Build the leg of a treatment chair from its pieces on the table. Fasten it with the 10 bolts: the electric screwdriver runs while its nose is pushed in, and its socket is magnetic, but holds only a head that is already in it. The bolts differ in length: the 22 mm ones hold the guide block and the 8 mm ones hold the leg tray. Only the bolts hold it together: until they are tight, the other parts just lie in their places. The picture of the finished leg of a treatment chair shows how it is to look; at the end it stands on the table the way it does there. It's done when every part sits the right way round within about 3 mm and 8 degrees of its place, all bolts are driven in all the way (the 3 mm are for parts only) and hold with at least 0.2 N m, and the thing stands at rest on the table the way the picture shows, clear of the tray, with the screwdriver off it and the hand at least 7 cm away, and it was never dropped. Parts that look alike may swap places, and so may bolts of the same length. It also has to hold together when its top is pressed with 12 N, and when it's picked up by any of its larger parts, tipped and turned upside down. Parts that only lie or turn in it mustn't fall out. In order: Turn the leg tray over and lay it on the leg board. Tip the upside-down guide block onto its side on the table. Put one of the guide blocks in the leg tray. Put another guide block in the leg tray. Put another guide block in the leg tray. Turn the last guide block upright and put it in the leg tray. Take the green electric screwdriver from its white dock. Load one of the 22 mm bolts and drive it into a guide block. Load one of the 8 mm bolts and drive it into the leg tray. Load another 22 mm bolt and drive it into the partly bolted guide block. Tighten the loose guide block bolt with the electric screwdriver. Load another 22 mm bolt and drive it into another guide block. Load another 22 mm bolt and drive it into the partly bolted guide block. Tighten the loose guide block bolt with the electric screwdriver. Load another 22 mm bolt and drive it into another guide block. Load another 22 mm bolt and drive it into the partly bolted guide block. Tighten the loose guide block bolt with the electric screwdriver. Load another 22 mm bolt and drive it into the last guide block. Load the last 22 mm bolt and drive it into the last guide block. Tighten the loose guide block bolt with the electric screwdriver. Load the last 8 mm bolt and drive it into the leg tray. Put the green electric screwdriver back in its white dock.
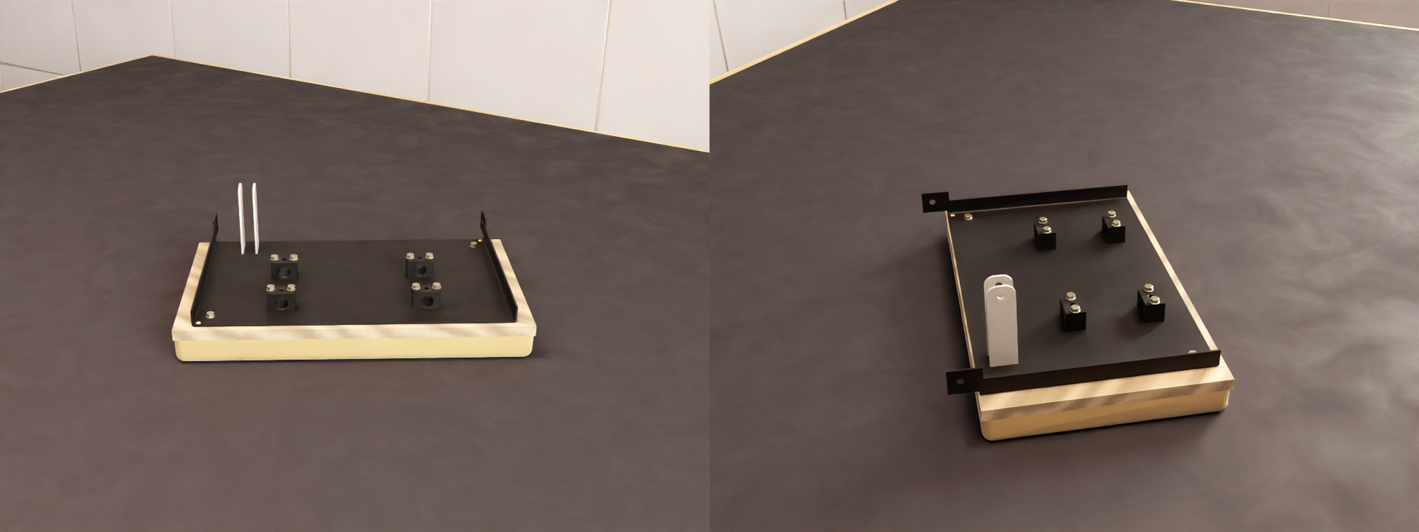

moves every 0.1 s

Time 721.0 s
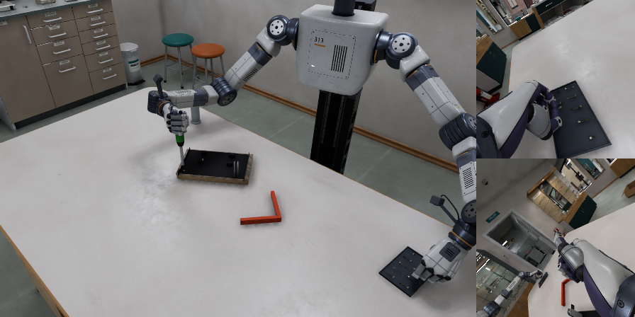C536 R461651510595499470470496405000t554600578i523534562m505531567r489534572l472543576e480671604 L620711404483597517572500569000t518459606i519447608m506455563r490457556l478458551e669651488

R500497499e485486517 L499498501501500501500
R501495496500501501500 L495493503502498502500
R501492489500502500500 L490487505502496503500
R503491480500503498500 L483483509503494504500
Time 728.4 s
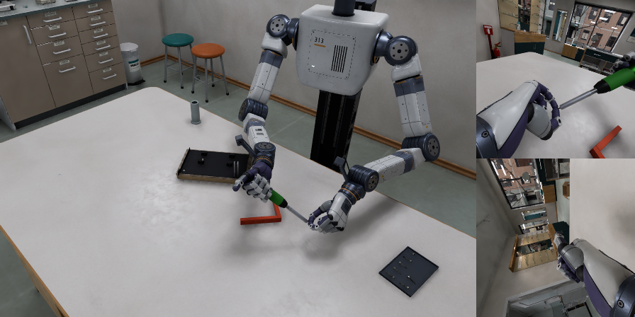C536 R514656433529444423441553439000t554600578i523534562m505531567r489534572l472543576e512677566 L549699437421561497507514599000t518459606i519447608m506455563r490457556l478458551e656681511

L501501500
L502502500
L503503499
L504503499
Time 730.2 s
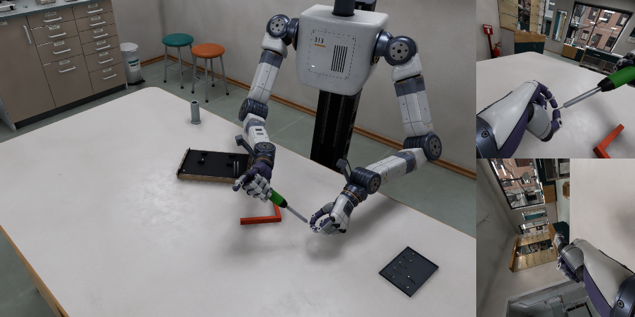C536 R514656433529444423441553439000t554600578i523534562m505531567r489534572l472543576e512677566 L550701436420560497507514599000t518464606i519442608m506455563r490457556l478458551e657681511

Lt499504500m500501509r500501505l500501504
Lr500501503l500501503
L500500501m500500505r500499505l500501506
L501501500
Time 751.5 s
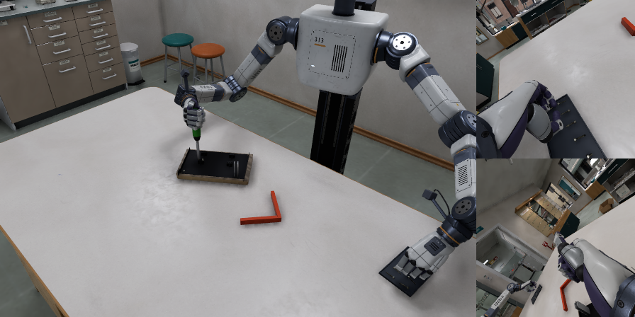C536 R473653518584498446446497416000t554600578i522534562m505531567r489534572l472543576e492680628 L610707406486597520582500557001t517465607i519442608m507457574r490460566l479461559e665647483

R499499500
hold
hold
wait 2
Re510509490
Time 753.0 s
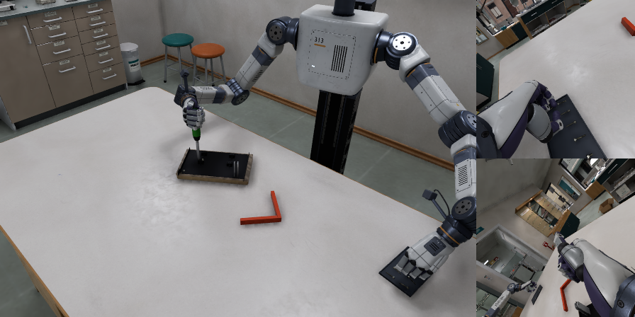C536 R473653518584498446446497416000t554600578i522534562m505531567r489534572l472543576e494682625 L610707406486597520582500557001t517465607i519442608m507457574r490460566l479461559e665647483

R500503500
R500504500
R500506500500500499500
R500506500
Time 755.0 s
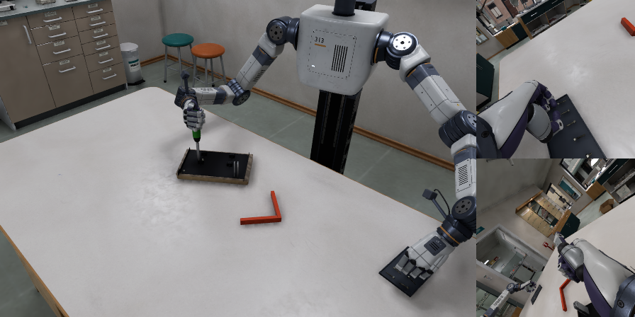C536 R473654518584498446446496416000t554600578i523534562m506531567r489534572l472543576e495683625 L610707406486597520582500557001t517465607i519442608m507457574r490460566l479461559e666647484

hold
hold
hold
hold
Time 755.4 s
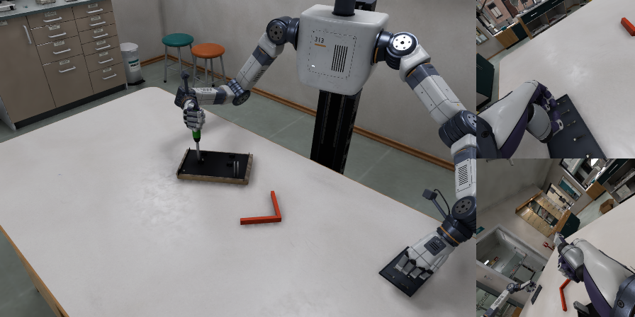C536 R473654518584498446446496416000t554600578i523534562m506531567r489534572l472543576e495683625 L610707406486597520582500557001t517465607i519442608m507457574r490460566l479461559e666647484

hold
hold
hold
hold
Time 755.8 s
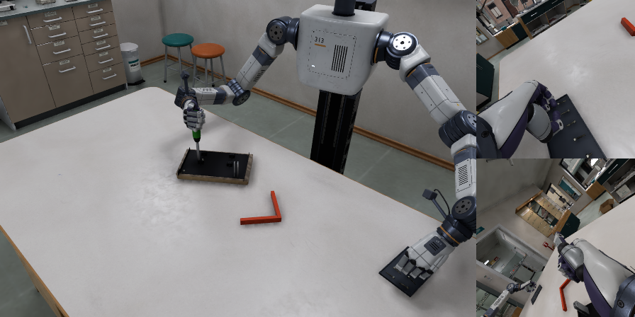C536 R473654518584498446446497416000t554600578i523534562m506531567r489534572l472543576e495683625 L610707406486597520582500557001t517465607i519442608m507457574r490460566l479461559e666647484

hold
hold
hold
hold
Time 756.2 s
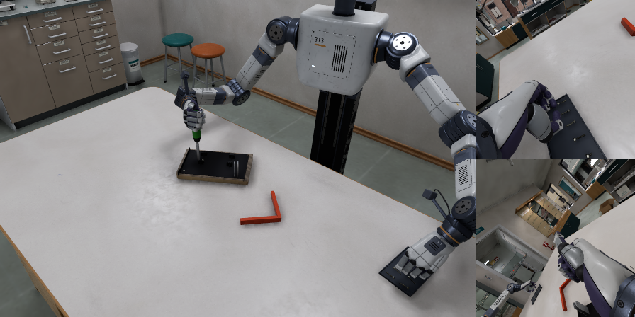C536 R473654518584497446446497416000t554600578i523534562m506531567r489534572l472543576e495683625 L610707406486597520582500557001t517465607i519442608m507457574r490460566l479461559e666647484

hold
hold
R500505500i499502501m500502500r499501499
R500507500
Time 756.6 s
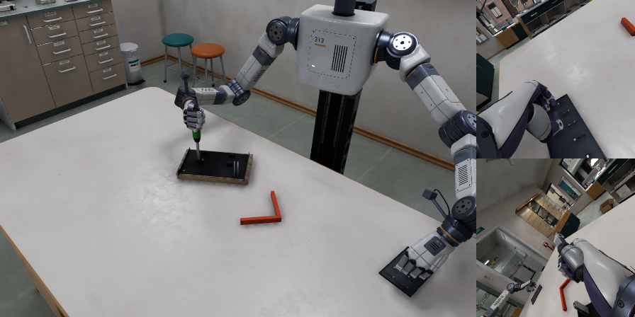C536 R473654518584497446446497416000t554600578i522534563m506531567r489534573l472543576e495683625 L610707406486597520582500557001t517465607i519442608m507457574r490460566l479461559e666647484

R500508500i499501499m500502495r500501497
hold
hold
hold
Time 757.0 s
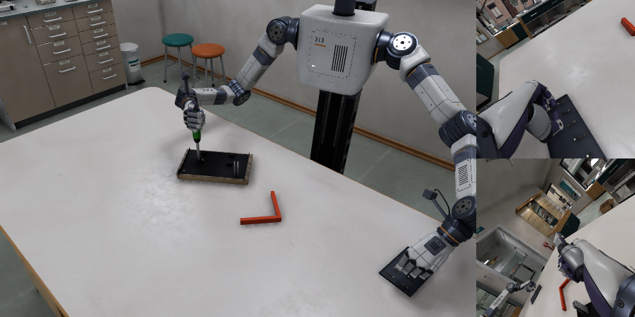C536 R473655518584498446446496416000t554600578i522534562m506530566r489534572l472543576e495683625 L610707406486597520582500557001t517465607i519442608m507457574r490460566l479461559e666647484

R499506499
hold
hold
R500507500
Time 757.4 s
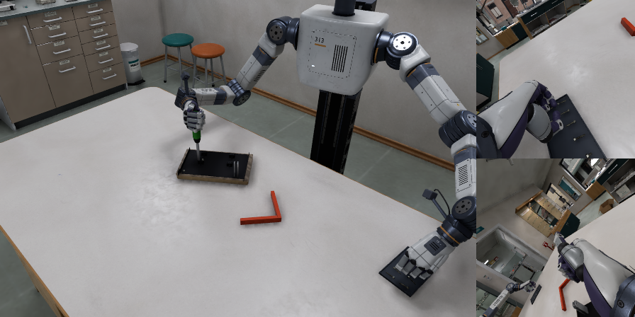C536 R473655518584498446446496416000t554600578i522534562m506530566r489534572l472543576e495683625 L610707406486597520582500557001t517465607i519442608m507457574r490460566l479461559e666647484

hold
hold
hold
hold
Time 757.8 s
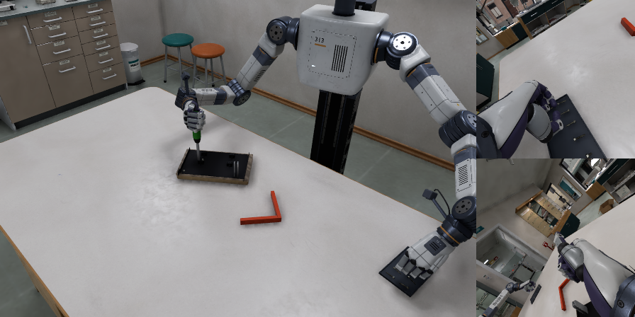C536 R473655518584498446446496416000t554600578i522534562m506530566r489534572l472543576e496683625 L610707406486597520582500557001t517465607i519442608m507457574r490460566l479461559e666647484

hold
hold
hold
Rm500503496r499501497l500500499
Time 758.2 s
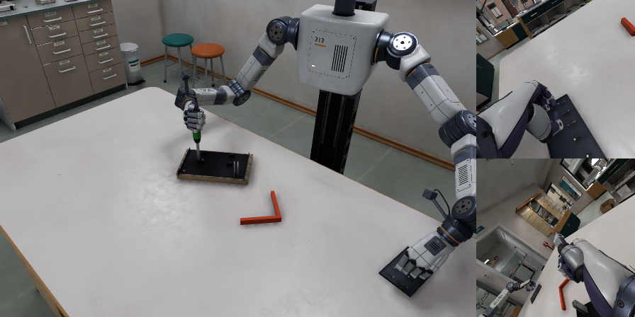C536 R473655518585498447447496416000t554600578i522533562m506530566r489534572l472543576e495683625 L610707406486597520582500557001t517465607i519442608m507457574r490460566l479461559e666647484

hold
hold
hold
hold
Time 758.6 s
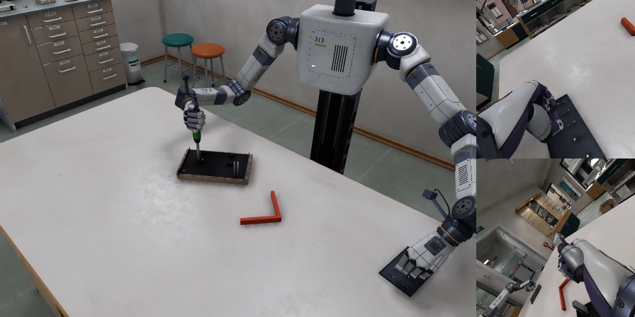C536 R473655518584498446446496416000t554600578i522533562m506530566r489533572l472543575e496683625 L610707406486597520582500557001t517465607i519442608m507457574r490460566l479461559e666647484

hold
hold
hold
hold
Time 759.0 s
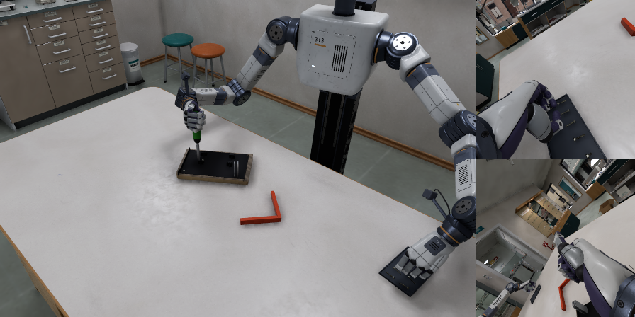C536 R473655518584498446446496416000t554600578i522533562m506530566r489533572l472543575e496683625 L610707406486597520582500557001t517465607i519442608m507457574r490460566l479461559e666647484

hold
hold
hold
hold
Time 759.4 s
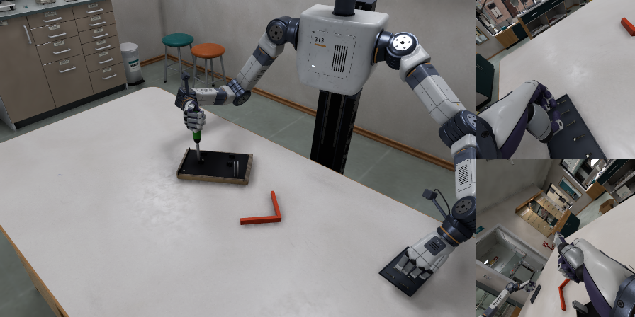C536 R473655518584498446446496416000t554600578i522533562m506530566r489533572l472543575e496683625 L610707406486597520582500557001t517465607i519442608m507457574r490460566l479461559e666647484

hold
R499503499500500498500
R499498500501500499500
R499495500
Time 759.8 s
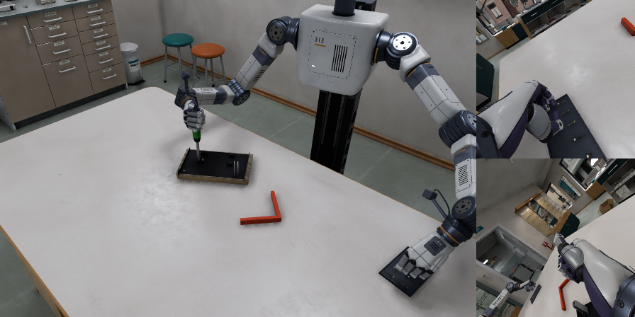C536 R473654518584499446446497416000t554600578i522533562m506530566r489533572l472543576e495683625 L610707406486597520582500557001t517465607i519442608m507457574r490460566l479461559e666647484

R499494500
R499493500
R500491500
R502493500500500501500
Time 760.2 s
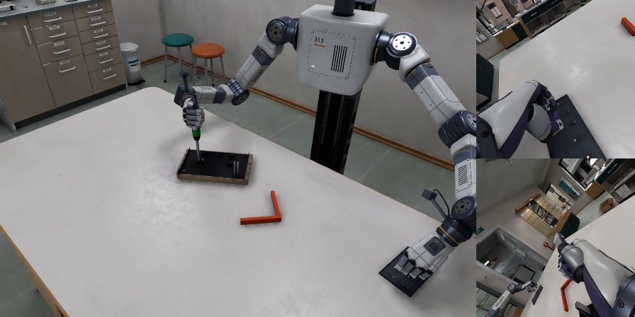C536 R473652518584497446446497416000t554600578i522533562m505530566r489533572l472543576e494682625 L610707406486597520582500557001t517465607i519442608m507457574r490460566l479461559e666647484

R504494500
R507496499
R509498499
R509500499
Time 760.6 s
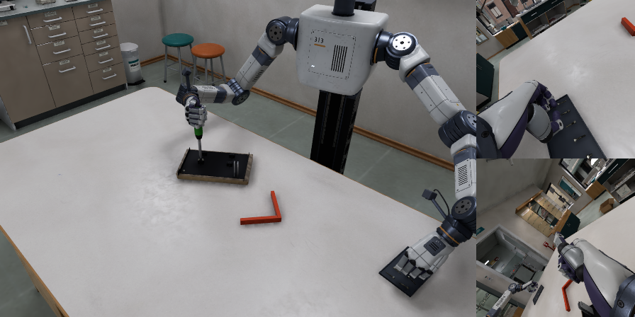C536 R475651517584497446446497416000t554600578i522533562m505530566r489533572l472543576e495682625 L610707406486597520582500557001t517465607i519442608m507457574r490460566l479461559e666647484

R507501499
R504501499
hold
hold
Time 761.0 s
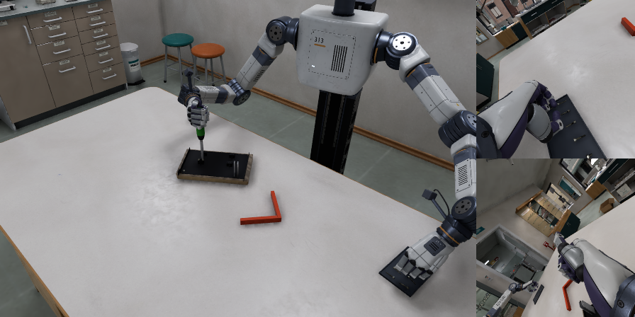C536 R477651517584497446446497416000t554600578i522533562m505530566r489533572l472543576e496683626 L610707406486597520582500557001t517465607i519442608m507457574r490460566l479461559e666647484

hold
hold
hold
hold
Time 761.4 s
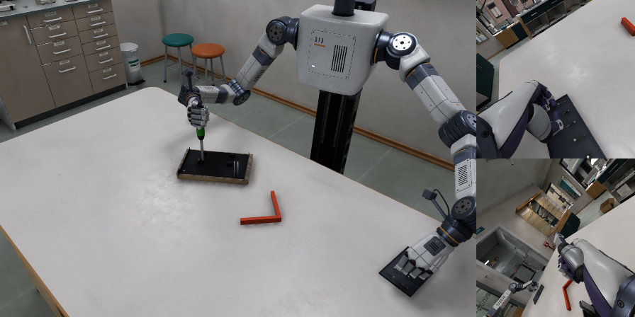C536 R477651517584497446446497416000t554600578i522533562m505530566r489533572l472543576e496683626 L610707406486597520582500557001t517465607i519442608m507457574r490460566l479461559e666647484

hold
hold
hold
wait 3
Ri500502501m500502501r500501500
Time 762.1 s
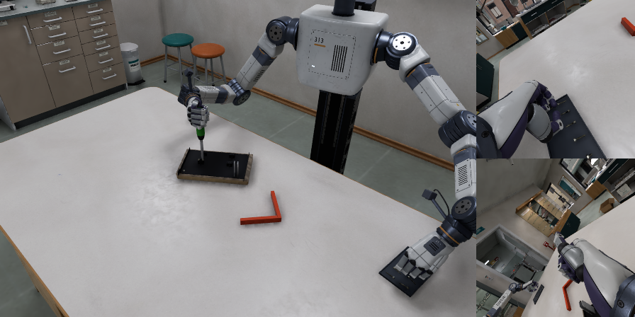C536 R477651517584497446446497416000t554600578i522533562m505530566r489533572l472543576e496683626 L610707406486597520582500557001t517465607i519442608m507457574r490460566l479461559e666647484

R500502501
R500505502i500502499m500502495r500501496
R500506501m500502493
R500504500500500500500
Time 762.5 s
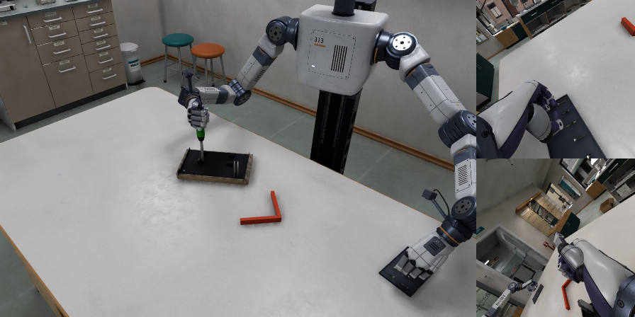C536 R477653517584497446446497416000t554600578i523534562m505530566r489533572l472543576e496683626 L610707406486597520582500557001t517465607i519442608m507457574r490460566l479461559e666647484

R501502499
hold
R501502500
R500501501
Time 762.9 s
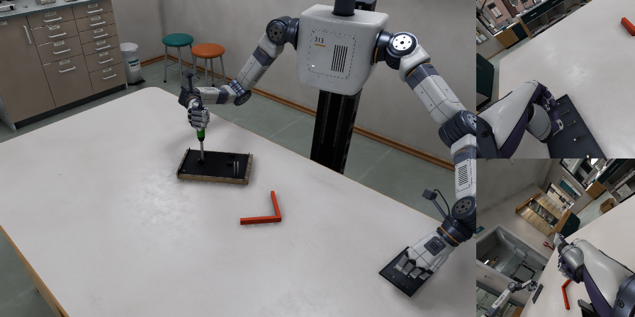C536 R477653517584498446446497416000t554600578i523534562m505530566r489533572l472543575e496683626 L610707406486597520582500557001t517465607i519442608m507457574r490460566l479461559e666647484

R500501502
R499501502
hold
R498501499
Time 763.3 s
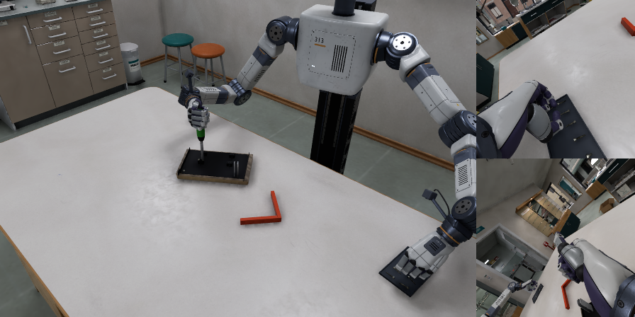C536 R477653518584498446446497416000t554600578i523534562m505530566r489533572l472543575e496683626 L610707406486597520582500557001t517465607i519442608m507457574r490460566l479461559e666647484

hold
R499501498
R500501499
R501501500
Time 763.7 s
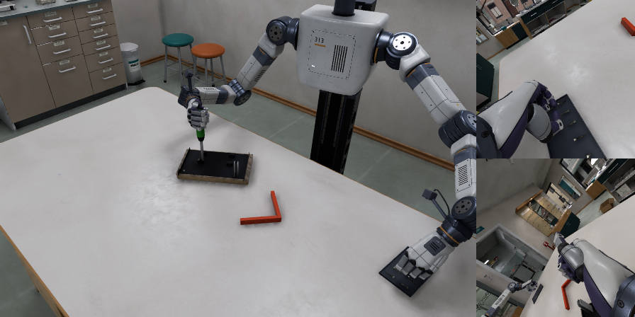C536 R476653517584498446446497416000t554600578i523534562m505530566r489533572l472543575e496683626 L610707406486597520582500557001t517465607i519442608m507457574r490460566l479461559e666647484

R501503500
R500504500
R500505500499500499500
R500505500
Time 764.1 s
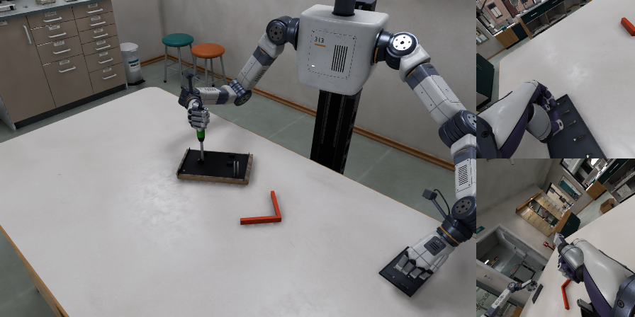C536 R477654518584497446446496416000t554600578i523534562m505530566r489533572l472543575e497683626 L610707406486597520582500557001t517465607i519442608m507457574r490460566l479461559e666647484

R500506500
R499507500500500498500
hold
hold
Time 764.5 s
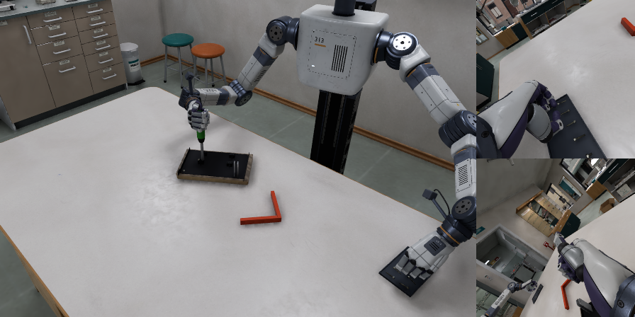C536 R477655518584497446446496416000t554600578i523534562m505530566r489533572l472543575e497684626 L610707406486597520582500557001t517465607i519442608m507457574r490460566l479461559e666647484

R500504499
hold
hold
R500503500
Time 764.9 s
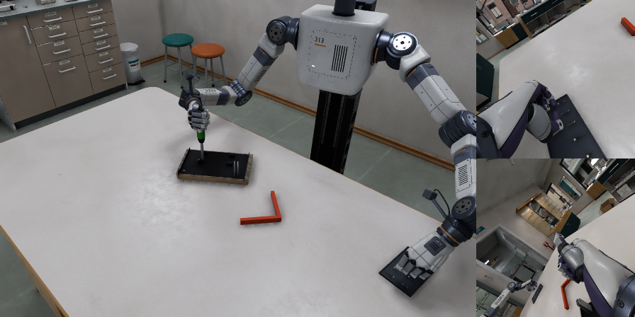C536 R477655517584497446446496416000t554600578i523534562m505530566r489533572l472543575e497684626 L610707406486597520582500557001t517465607i519442608m507457574r490460566l479461559e666647484

hold
R499503501
hold
hold
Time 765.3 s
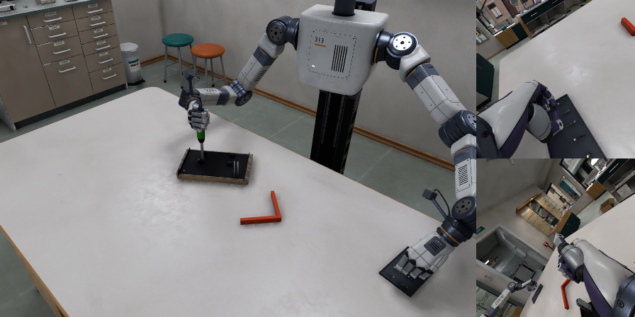C536 R477655518584497446446496416000t554600578i523534562m505530566r489533572l472543575e497684626 L610707406486597520582500557001t517465607i519442608m507457574r490460566l479461559e666647484

R499503499
hold
R500503499
hold
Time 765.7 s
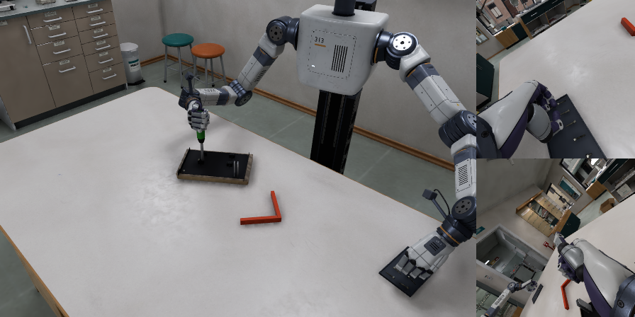C536 R477655517584497446446496416000t554600578i523534562m505530566r489533572l472543575e497684625 L610707406486597520582500557001t517465607i519442608m507457574r490460566l479461559e666647484

R500503500
hold
Rr500501497l500500499
hold
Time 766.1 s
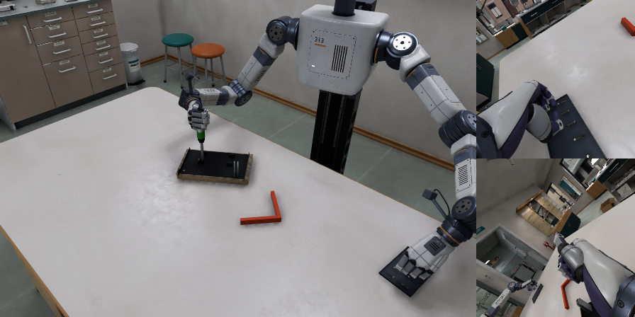C536 R477655518584497446446497416000t554600578i523534562m505530566r489533571l472543575e497684625 L610707406486597520582500557001t517465607i519442608m507457574r490460566l479461559e666647484

hold
R500504500
R500505500
R499506500
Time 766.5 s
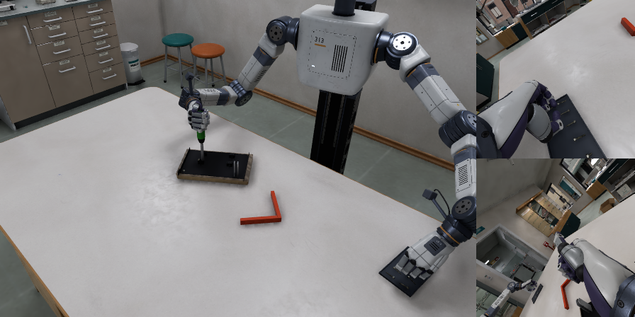C536 R477655518584497446446496416000t554600578i523534562m505530566r489533571l472543575e497684626 L610707406486597520582500557001t517465607i519442608m507457574r490460566l479461559e666647484

R499507500
hold
hold
hold
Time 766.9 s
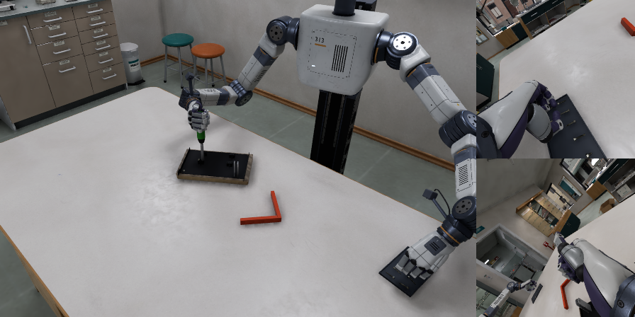C536 R477655518584498446446496416000t554600578i523534562m506530566r489533571l472543575e498684626 L611707407486597520582500557001t517465607i519442608m507457574r490460566l479461559e666647484

hold
hold
hold
hold
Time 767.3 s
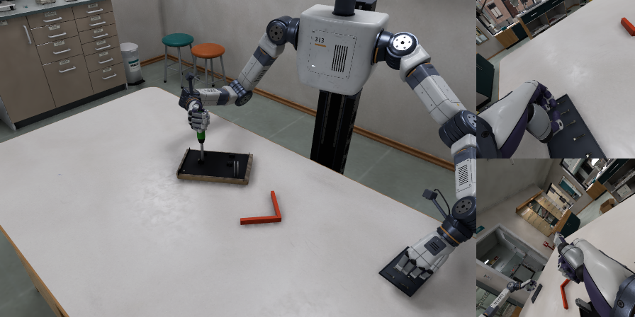C536 R477655518584498446446496416000t554600578i523534562m506530566r489533571l472543575e497684626 L611707407486597520582500557001t517465607i519442608m507457574r490460566l479461559e666647484

hold
hold
hold
R499504500
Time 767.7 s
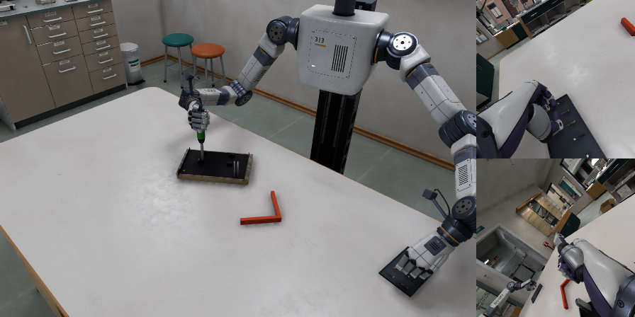C536 R477655518584498446446496416000t554600578i523534562m506530566r489533571l472543575e497684626 L611707407486597520582500557001t517465607i519442608m507457574r490460566l479461559e666647484

R499499500500500499500
R499494500501500500500
R499492500
R499492500
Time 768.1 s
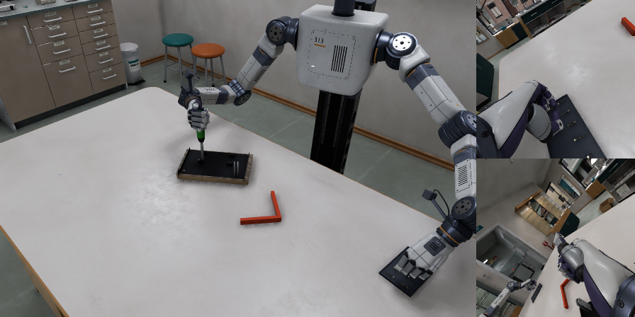C536 R477654517584499446446497416000t554600578i523534562m505530566r489533571l472543576e496683626 L610707406486597520582500557001t517465607i519442608m507457574r490460566l479461559e666647484

R500490500
R501490500
R501485500
R500482500
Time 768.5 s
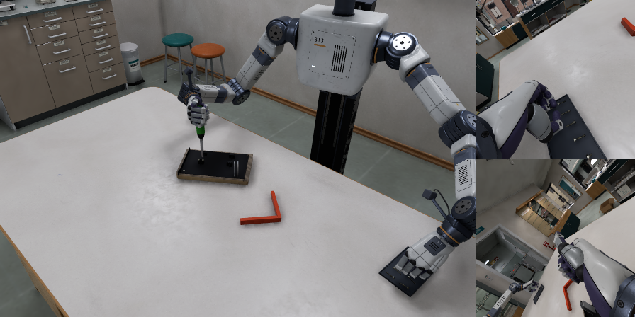C536 R477650517584498446446497416000t554600578i523534562m505530566r489533571l472543575e495683626 L610707406486597520582500557001t517465607i519442608m507457574r490460566l479461559e666647484

R500486500
hold
hold
R500500500500500500500
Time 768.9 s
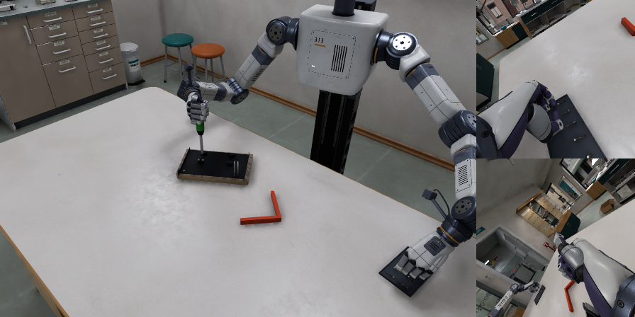C536 R477647517584498446446497416000t554600578i523534562m505530566r489533571l472543575e493682626 L610707406486597520582500557001t517465607i519442608m507457574r490460566l479461559e666647484

hold
hold
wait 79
L500502501
L499505502500501500500
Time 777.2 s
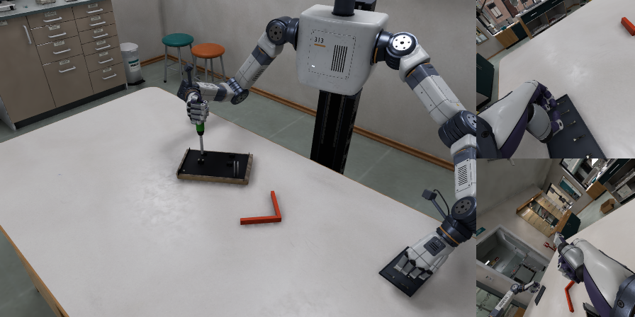C536 R477647517584497446446497416000t554600578i523534562m505530566r489533571l472543575e494682626 L610707406486597520582500557001t517465607i519442608m507457574r490460566l479461559e666647484

L497510504500502500500
L495515505500502500500
L495517505
L497515504500501500500
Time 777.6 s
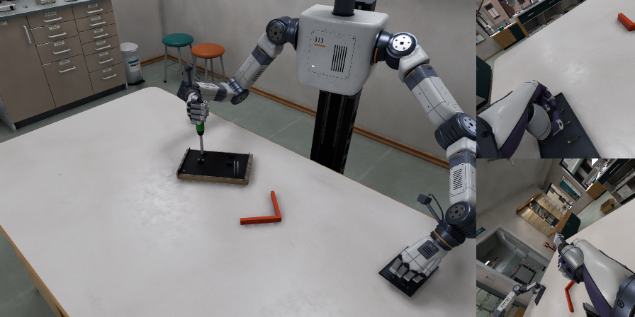C536 R477647517584497446446497416000t554600578i523534562m505530566r489533571l472543575e494682626 L609712408487597520583500556001t517465607i519442608m507457574r490460566l479461559e664649484

L499511503
L499508502
L500505500
L500504500
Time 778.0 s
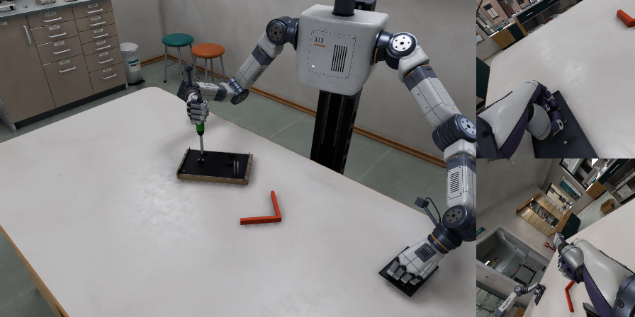C536 R477647517584497446446497416000t554600578i523534562m505530566r489533571l472543575e494682626 L608716409487597520584500555001t517465607i519442608m507457574r490460566l479461559e663651484

hold
hold
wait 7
Li499499500
hold
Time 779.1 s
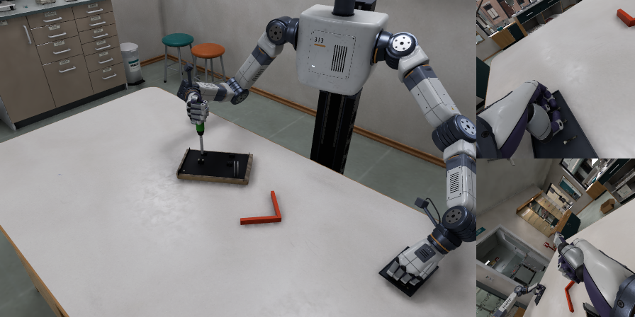C536 R477647517584497446446497416000t554600578i523534562m505530566r489533571l472543575e494682626 L608716409487597520584500555001t517465607i518441608m507457574r490460566l479461559e662651484

hold
hold
hold
hold
